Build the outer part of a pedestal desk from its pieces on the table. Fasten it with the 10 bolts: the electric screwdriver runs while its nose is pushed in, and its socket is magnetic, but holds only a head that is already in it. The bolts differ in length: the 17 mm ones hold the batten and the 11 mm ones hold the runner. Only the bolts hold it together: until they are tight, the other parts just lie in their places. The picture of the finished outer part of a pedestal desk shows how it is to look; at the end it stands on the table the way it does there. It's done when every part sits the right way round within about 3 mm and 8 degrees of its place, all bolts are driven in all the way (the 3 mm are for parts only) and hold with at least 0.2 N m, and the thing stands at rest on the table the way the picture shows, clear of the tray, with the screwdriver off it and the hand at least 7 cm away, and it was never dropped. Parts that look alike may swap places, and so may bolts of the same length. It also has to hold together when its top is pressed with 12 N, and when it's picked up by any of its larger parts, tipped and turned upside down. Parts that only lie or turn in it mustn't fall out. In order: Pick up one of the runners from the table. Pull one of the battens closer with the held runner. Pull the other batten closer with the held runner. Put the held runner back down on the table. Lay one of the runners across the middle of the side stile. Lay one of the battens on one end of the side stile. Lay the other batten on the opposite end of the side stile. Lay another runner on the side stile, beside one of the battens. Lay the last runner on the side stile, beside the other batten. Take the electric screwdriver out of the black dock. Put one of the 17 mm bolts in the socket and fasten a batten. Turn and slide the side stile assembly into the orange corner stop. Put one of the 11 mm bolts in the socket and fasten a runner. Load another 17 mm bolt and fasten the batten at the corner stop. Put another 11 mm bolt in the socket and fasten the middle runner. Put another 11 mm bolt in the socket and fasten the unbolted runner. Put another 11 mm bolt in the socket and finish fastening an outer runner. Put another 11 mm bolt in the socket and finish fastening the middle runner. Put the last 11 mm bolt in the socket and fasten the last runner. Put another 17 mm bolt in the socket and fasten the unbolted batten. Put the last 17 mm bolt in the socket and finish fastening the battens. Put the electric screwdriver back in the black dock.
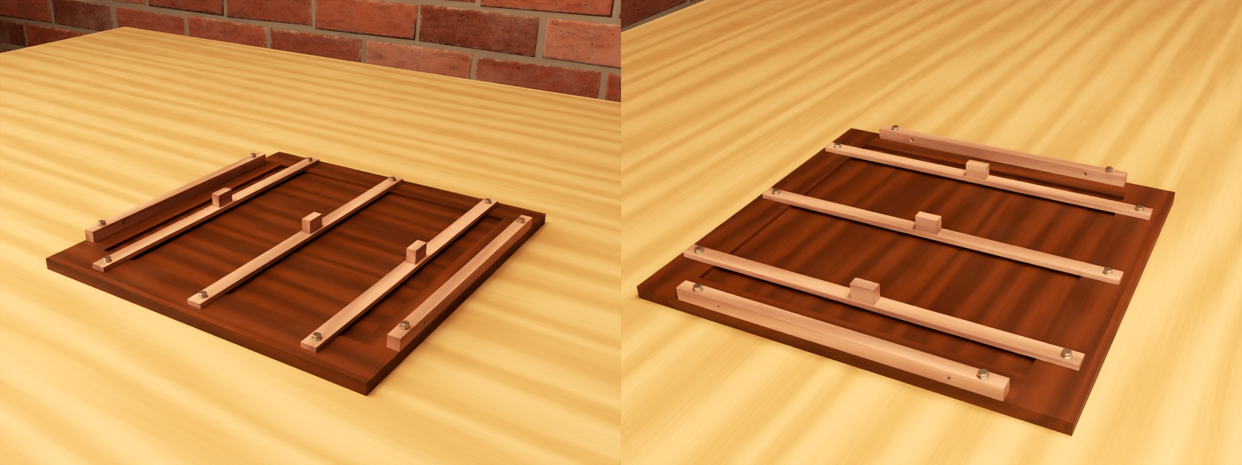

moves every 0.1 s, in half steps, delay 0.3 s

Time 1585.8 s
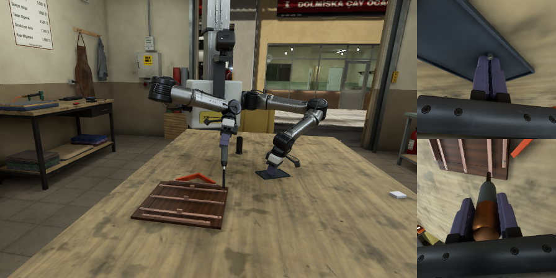C515 R518572502481584450502551586030e453512497 L581615530478596515442499419001e648538571

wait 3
R500494500500498500500 L500498500
R501486499501496501500 L499490499497502500500
R505474497504490504500 L494482495490506499500
R511464491509482508500 L488476487483508498500
R522454485515472510500 L479476476473514497500
R531448477519462514500 L470478465464520498500
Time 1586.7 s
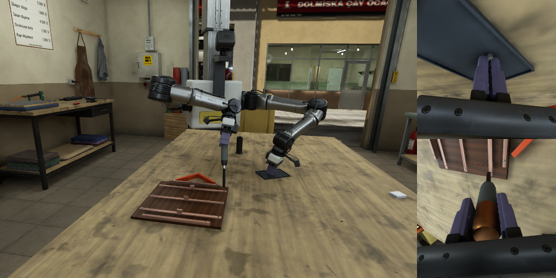C515 R518569502482585451498550587030e452511497 L580613530478597513440497420001e648537572

R539444474525454517500 L460484454456524496500
R545444470529446518500 L456490447450526493500
R549446469529440515500 L453494445447526488500
R549446469528438514500e527486505 L450496448447528485500
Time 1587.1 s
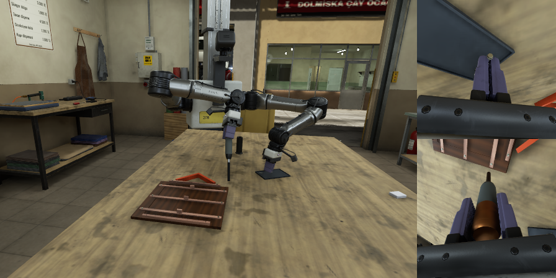C515 R524559497485590460472535589030e453506498 L574609523481598492430481431001e647535569

R545452470526440513500 L450496448446526482500
R542460473526444510500 L453496448448526480500
R536472478522452506500 L453494448448524478500
R527482481516462503500 L453494448449522473500
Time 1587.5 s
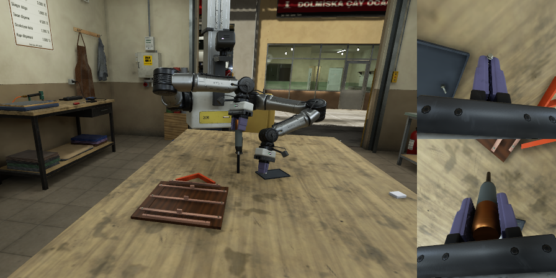C515 R534548491489596474434512574030e458504499 L564608512486590460416467456001e641538562

R518490486509474502500 L452492449449520471500e447524448
R509498492506484502500e510500501 L452490449448518468500
R505500497503492500500 L452488452453514466500
L455488455455512466500
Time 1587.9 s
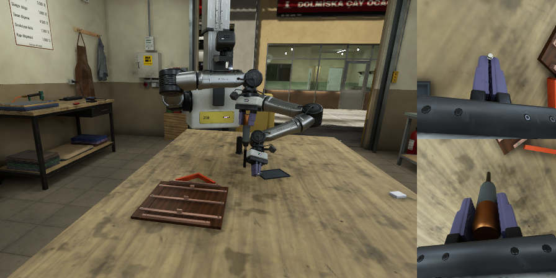C515 R540544487491598484415501553030e463505499 L554606501491573432406472482001e632544552

R500502500500500500500 L462490461461510471500
L470486471469508475500
L480488480479504481500
L488490487488502489500
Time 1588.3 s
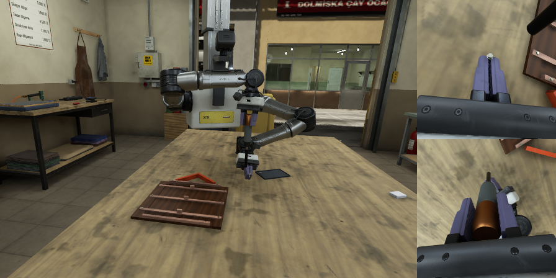C515 R541545486492599485413500550030e463505499 L545604492498549413400491498001e620547543

L494494492
L497496497499500499500
L500500500
hold
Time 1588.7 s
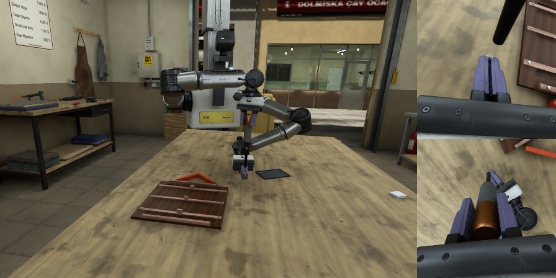C515 R541545487491599485414500550030e463505499 L542601489500539408400500500001e615548540

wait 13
R500502500
R500508500
R500514500
R500518500
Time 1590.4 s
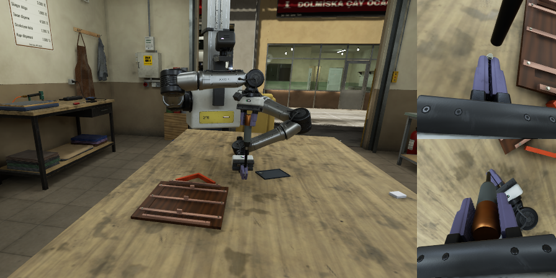C515 R541545487492599485414500550030e463505499 L542601489500539408400501500001e615548540

R500518500
R500514500
R500508500 L500498500
R500504500
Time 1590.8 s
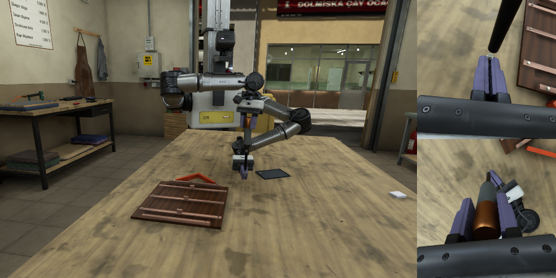C515 R541549487492599485414500550030e463507498 L542602489500539408400501500001e615548540

R500502500
hold
hold
hold
